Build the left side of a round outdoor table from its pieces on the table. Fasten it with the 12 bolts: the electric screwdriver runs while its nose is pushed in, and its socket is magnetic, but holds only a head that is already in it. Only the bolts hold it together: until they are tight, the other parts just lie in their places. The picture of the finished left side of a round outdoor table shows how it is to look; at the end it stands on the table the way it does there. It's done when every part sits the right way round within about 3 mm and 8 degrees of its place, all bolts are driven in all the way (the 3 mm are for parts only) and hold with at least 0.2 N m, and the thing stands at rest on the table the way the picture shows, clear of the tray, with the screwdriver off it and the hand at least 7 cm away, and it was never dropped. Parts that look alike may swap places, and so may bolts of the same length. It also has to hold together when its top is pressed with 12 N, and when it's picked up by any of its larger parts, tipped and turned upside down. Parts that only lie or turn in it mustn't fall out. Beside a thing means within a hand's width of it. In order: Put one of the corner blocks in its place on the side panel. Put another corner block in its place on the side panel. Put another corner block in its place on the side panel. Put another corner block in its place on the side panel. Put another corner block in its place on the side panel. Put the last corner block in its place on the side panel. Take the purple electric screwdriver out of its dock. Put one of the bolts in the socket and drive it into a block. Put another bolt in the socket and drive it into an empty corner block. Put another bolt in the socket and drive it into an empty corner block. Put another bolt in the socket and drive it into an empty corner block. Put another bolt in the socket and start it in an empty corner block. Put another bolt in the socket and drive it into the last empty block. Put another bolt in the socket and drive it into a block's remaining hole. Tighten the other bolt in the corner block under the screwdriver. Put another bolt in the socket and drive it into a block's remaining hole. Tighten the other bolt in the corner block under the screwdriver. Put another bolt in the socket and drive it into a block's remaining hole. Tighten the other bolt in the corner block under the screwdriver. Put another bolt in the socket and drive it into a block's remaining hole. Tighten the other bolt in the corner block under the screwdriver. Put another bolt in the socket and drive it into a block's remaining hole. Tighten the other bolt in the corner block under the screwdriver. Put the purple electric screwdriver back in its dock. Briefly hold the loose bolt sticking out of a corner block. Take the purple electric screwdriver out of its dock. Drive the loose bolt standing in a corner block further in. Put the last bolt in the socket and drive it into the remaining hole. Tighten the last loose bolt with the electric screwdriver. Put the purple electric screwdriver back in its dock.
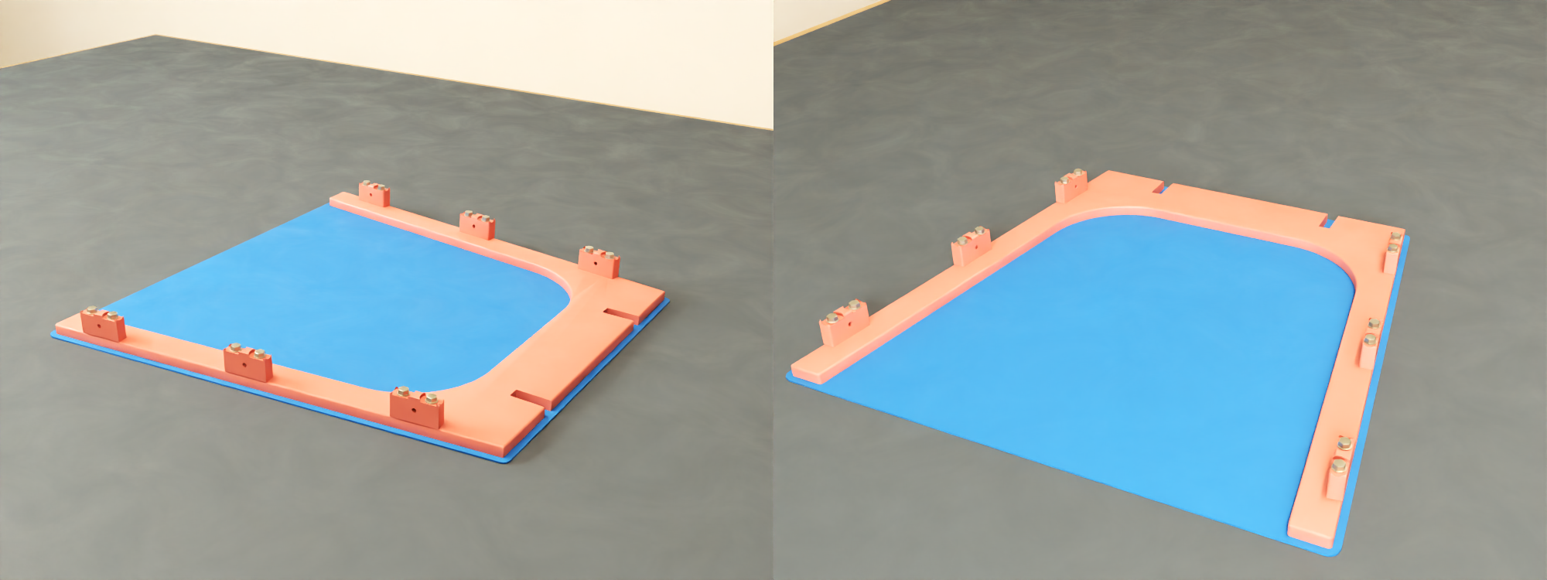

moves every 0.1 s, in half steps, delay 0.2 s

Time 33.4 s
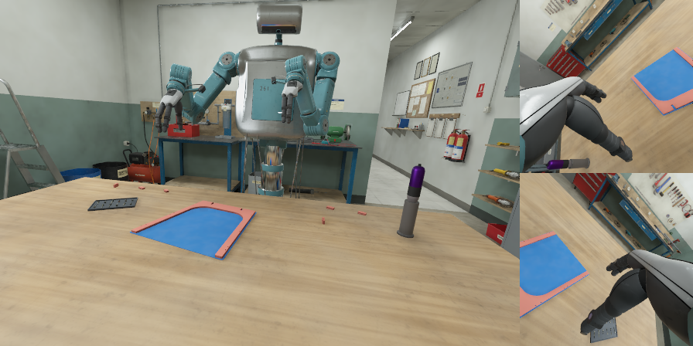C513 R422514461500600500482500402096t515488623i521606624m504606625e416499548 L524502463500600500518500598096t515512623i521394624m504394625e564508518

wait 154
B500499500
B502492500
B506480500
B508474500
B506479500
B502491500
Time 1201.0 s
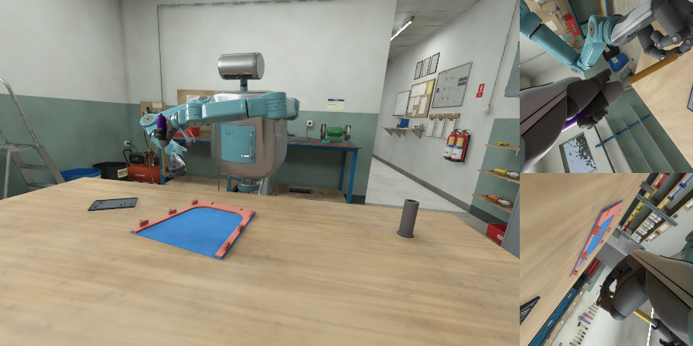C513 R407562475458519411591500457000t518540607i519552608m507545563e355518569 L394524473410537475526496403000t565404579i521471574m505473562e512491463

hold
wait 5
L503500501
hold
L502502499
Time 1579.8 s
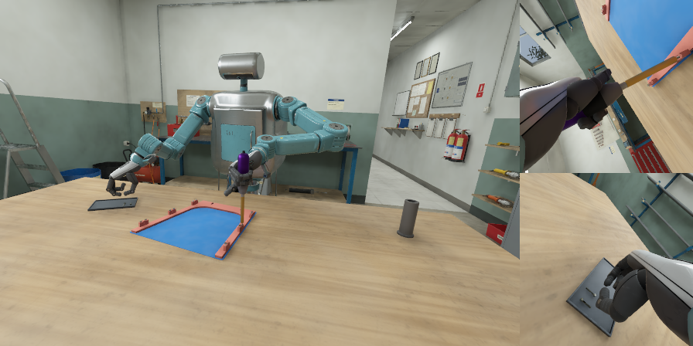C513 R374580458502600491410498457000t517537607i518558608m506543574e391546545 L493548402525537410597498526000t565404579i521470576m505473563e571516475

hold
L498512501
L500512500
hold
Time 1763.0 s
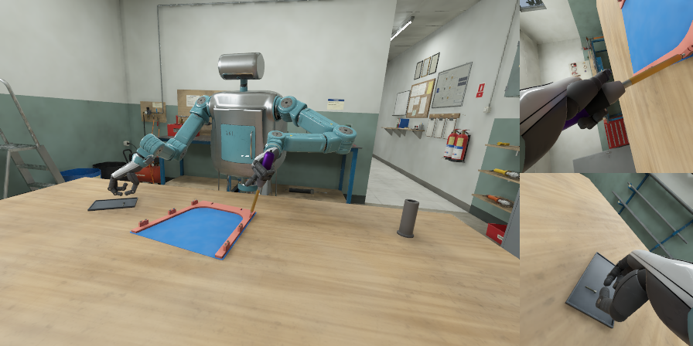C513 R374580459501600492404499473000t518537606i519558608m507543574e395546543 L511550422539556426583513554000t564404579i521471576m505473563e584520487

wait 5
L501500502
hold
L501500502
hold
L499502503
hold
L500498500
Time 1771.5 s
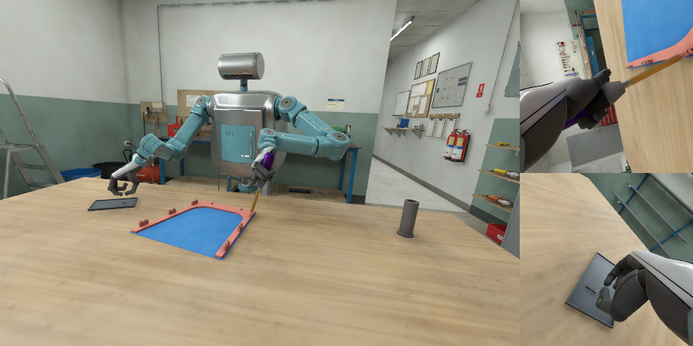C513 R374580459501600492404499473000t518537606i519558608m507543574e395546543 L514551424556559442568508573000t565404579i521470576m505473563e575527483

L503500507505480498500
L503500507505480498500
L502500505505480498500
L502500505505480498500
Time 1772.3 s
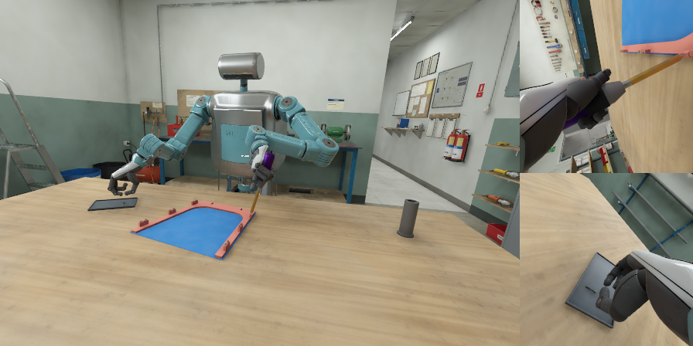C513 R374580459501600492404499473000t518537606i519558608m507543574e395546543 L516551427570560462547501588000t565404579i521470576m505473563e564532480

hold
hold
hold
hold
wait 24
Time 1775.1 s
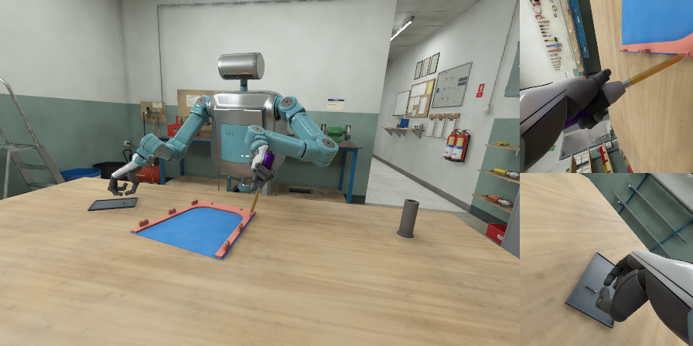C513 R374580459501600492404499473000t518537606i519558608m507543574e395546543 L516551427570560462547501588000t565404579i521470576m505473563e564532480

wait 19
L496500502499500498500
L493498503498500495500
L491498504499500492500
L491496504499498492500
L489496505497498493500
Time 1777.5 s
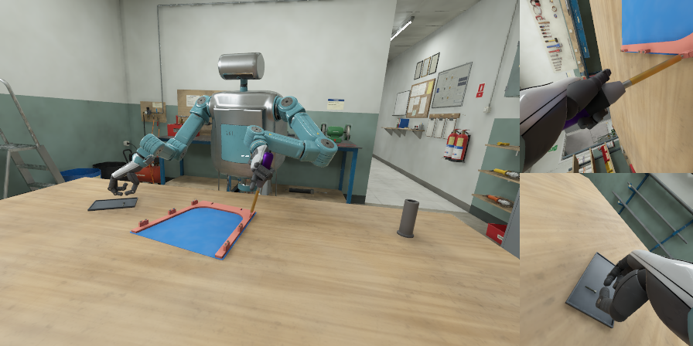C513 R374580459501600491404499473000t518537606i519558608m507543574e395546543 L515550428572558461547501588000t565404579i521470576m505473563e562532479

L489496505497500493500
L489496505497500493500
L489496505497500493500
L488496503497500493500
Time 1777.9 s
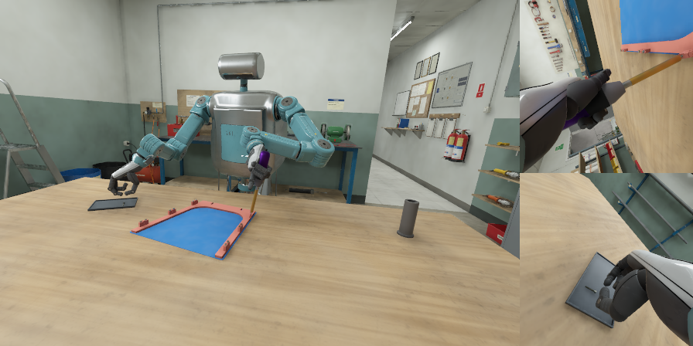C513 R374580459501600492404499473000t518537606i519558608m507543574e395546543 L513549428575553460546500589000t565404579i521470576m505473563e559533478

L488496503497500493500
L486496504497500493500e480510500
L485496505497500493500e477528512
L489498505498500495500e480530515
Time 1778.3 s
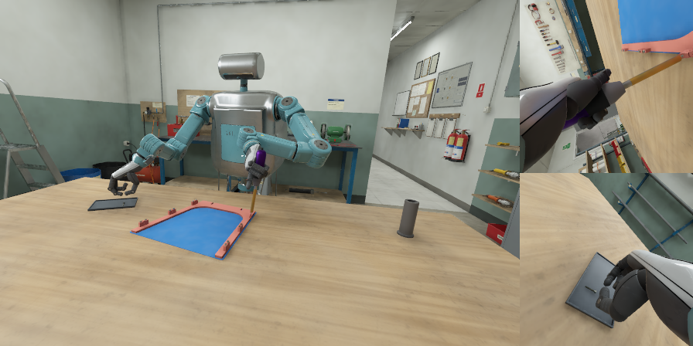C513 R374580459501600492404499473000t518537606i519558608m507543574e395546543 L511548429578548459547500588000t565404579i521470576m505473563e556534477

hold
hold
hold
hold
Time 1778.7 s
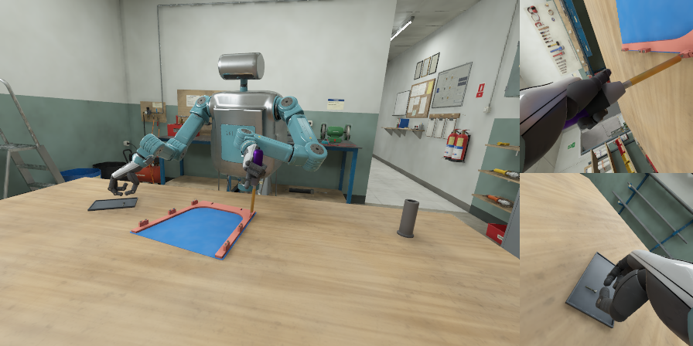C513 R374580459501600491404499473000t518537606i519558608m507543574e395546543 L510547429579545459547499589000t565404579i521470576m505473563e553537479

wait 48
L500500500
L502500499
L502498499500500500500
L494496501498500495500e489514509
L486494504496500491500e474528516
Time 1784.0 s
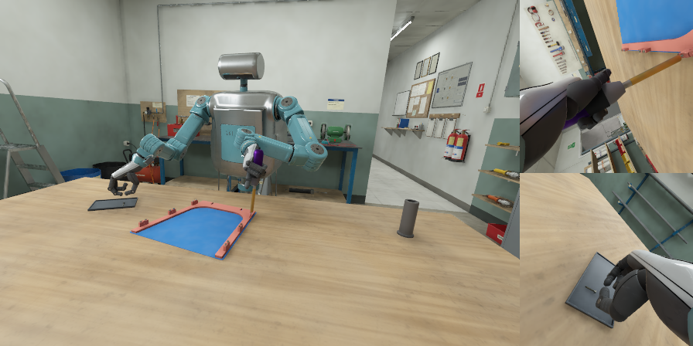C513 R374580459501600492404499473000t518537606i519558608m507543574e395546543 L510547429579545459547499588000t565404579i521470576m505473563e554537479

L485492506495500489500e472528515
L485492506494500487500e472522510
L483492505494500487500e474516510
L484492507492500488500
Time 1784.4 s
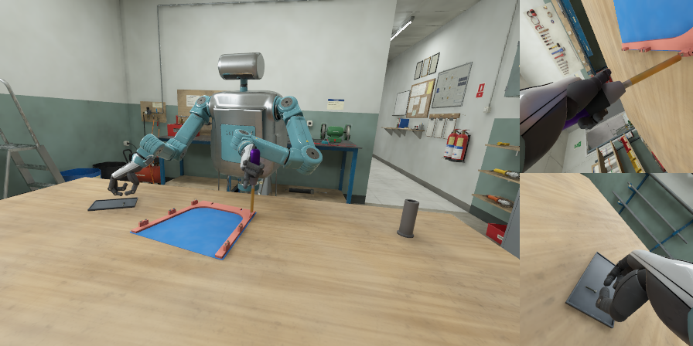C513 R374580459501600492404499473000t518537606i519558608m507543574e395546543 L508546430583537457547498588000t565404579i521470576m505473563e548543482

L489492505e484512507
L496492502
L502492499e495510509
L504490498500500504500
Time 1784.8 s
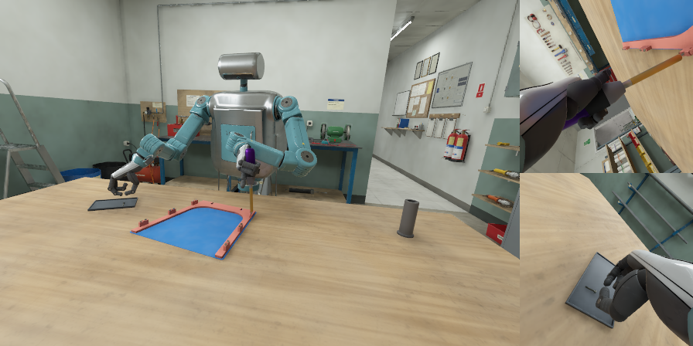C513 R374580459501600492404499473000t518537606i519558608m507543574e395546543 L506545431585531456547498588000t565404579i521470576m505473563e545545484

L506490499503500507500e499510512
L509490496504500509500
L508494499503500507500e500510511
L506496499502500505500
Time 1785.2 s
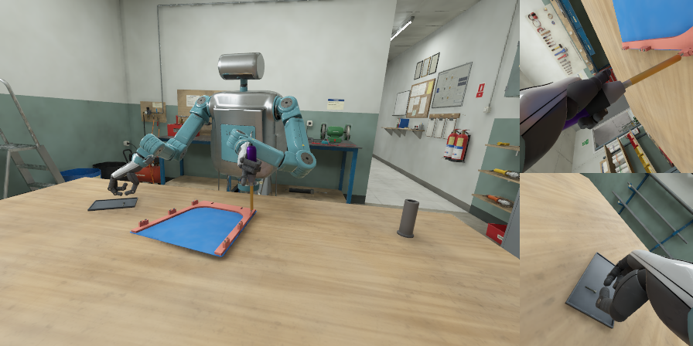C513 R374580459501600491404499473000t518537606i519558608m507543574e395546543 L507543431583535457547499588000t565404579i521470576m505473563e545547485

hold
L502498499
hold
L500498500501500502500
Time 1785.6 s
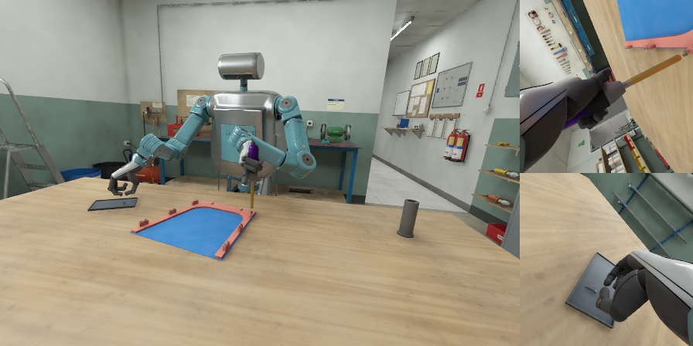C513 R374580459501600492404499473000t518537606i519558608m507543574e395546543 L508542430583537457547499588000t565404579i521470576m505473563e545547486

hold
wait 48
Le497506508
L500498500501504502500
L500498500501508502500e504512514
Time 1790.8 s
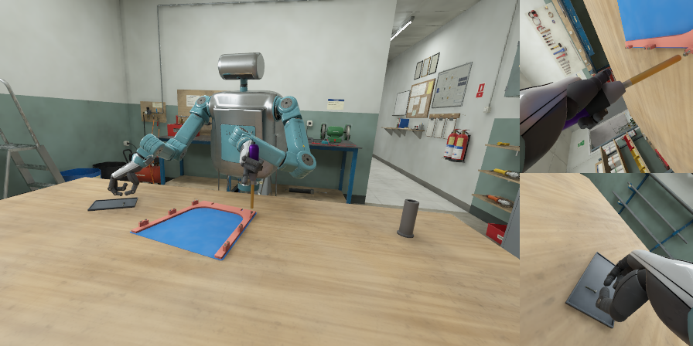C513 R374580459501600492404499473000t518537606i519558608m507543574e395546543 L508542430582537457547499588000t565404579i521470576m505473563e545548487

L500498500500512500500
L499498498500516500500e520508515
L500496496501520502500
L501496497501522502500
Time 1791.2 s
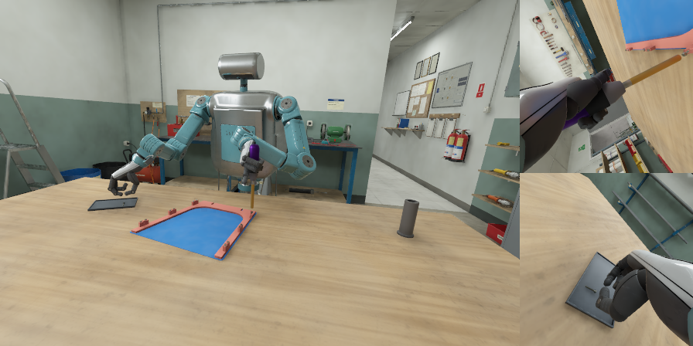C513 R374580459501600492404499473000t518537606i519558608m507543574e395546543 L508542430579537451553499585000t565404579i521470576m505473563e547550490

L499496498500524500500
L499498498500524500500
L499498498501522502500
L497500499501522502500
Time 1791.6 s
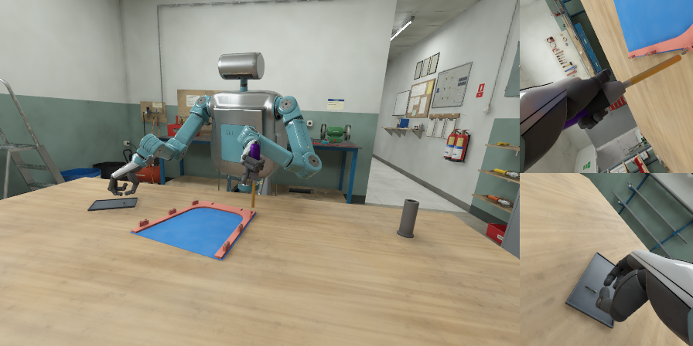C513 R374580459501600492404499473000t518537606i519558608m507543574e395546543 L507542429570537439566499575000t565404579i521470576m505473563e555549492

L497500499501522502500
L497502499500520500500
L497504499500516500500
L497506499503510501500
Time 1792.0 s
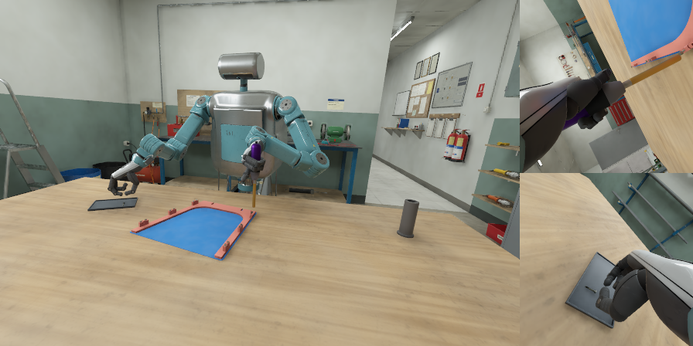C513 R374580459501600492404499473000t518537606i519558608m507543574e395546543 L506542428559537428577499563000t565404579i521470576m505473563e563546493

L499506498501506502500
L500506500
L500504500
hold
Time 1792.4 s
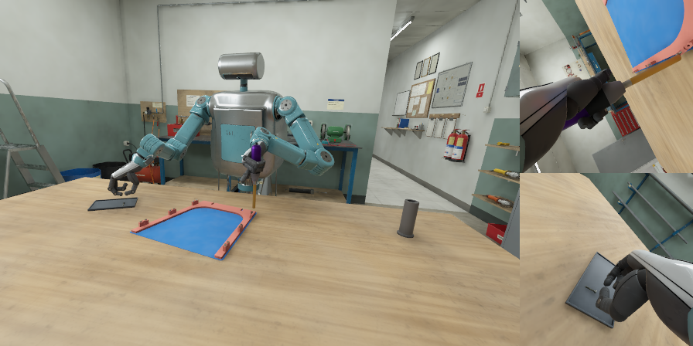C513 R374580459501600492404499473000t518537606i519558608m507543574e395546543 L506543427554537424582499558000t565404579i521470576m505473563e566545494

hold
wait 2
L500498500502500499500
hold
hold
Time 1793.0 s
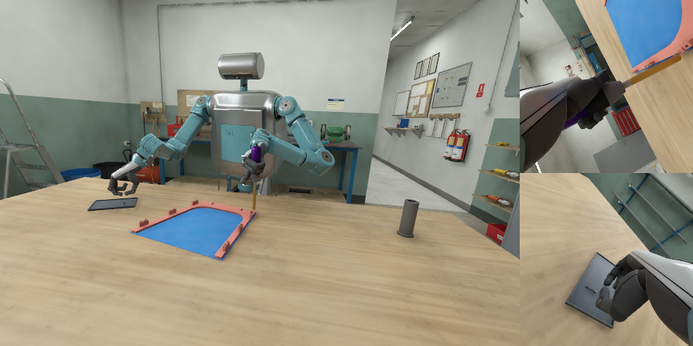C513 R374580459501600492404499473000t518537606i519558608m507543574e395546543 L506544427554537424582499558000t565404579i521470576m505473563e566545494

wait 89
L499500503
L497504503
L495504502
L496504502
L498504501
